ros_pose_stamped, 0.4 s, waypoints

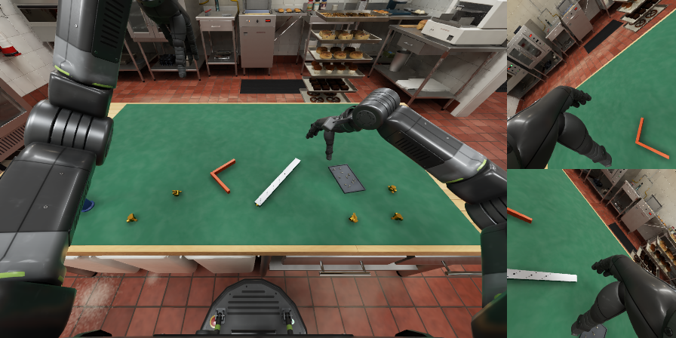R 554 -230 199, 3 -2 -100, 93 35 2, 96, tips 15 -12 123, 21 106 124, 4 106 125, -13 107 122, -28 104 102. L 582 162 449, 0 0 -100, -100 0 0, 96, tips 15 12 123, 21 -106 124, 4 -106 125, -13 -107 122, -28 -104 102. Base. Head 0 46. Camera 103 -1 595, 65 0 -76, 0 -100 0
right_pose: {position: {x: 0.5543, y: -0.2302, z: 0.1991}, orientation: {x: 0.568, y: 0.823, z: -0.002, w: 0.016}}
right_gripper: {position: 0.0960}
right_thumb: {thumb_x: 0.0150, thumb_y: -0.0120, thumb_z: 0.1231}
right_index: {index_x: 0.0211, index_y: 0.1057, index_z: 0.1242}
right_middle: {middle_x: 0.0040, middle_y: 0.1063, middle_z: 0.1253}
right_ring: {ring_x: -0.0125, ring_y: 0.1068, ring_z: 0.1216}
right_little: {little_x: -0.0282, little_y: 0.1044, little_z: 0.1022}
left_pose: {position: {x: 0.5819, y: 0.1622, z: 0.4485}, orientation: {x: -0.707, y: 0.708, z: 0.000, w: 0.001}}
left_gripper: {position: 0.0960}
left_thumb: {thumb_x: 0.0150, thumb_y: 0.0120, thumb_z: 0.1231}
left_index: {index_x: 0.0211, index_y: -0.1056, index_z: 0.1242}
left_middle: {middle_x: 0.0040, middle_y: -0.1062, middle_z: 0.1253}
left_ring: {ring_x: -0.0126, ring_y: -0.1069, ring_z: 0.1215}
left_little: {little_x: -0.0282, little_y: -0.1044, little_z: 0.1022}
base: {forward: 0.0000, left: 0.0000, turn_left: 0.000}
head: {pan: 0.000, tilt: 0.797}

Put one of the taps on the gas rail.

right_pose: {position: {x: 0.5501, y: -0.2318, z: 0.2003}, orientation: {x: 0.573, y: 0.819, z: 0.000, w: 0.002}}
right_thumb: {thumb_x: 0.0149, thumb_y: -0.0119, thumb_z: 0.1231}
right_index: {index_x: 0.0211, index_y: 0.1056, index_z: 0.1242}
right_middle: {middle_x: 0.0039, middle_y: 0.1062, middle_z: 0.1253}
right_ring: {ring_x: -0.0126, ring_y: 0.1067, ring_z: 0.1216}
right_little: {little_x: -0.0282, little_y: 0.1043, little_z: 0.1022}
left_pose: {position: {x: 0.5819, y: 0.1624, z: 0.4484}, orientation: {x: -0.707, y: 0.708, z: 0.000, w: 0.001}}
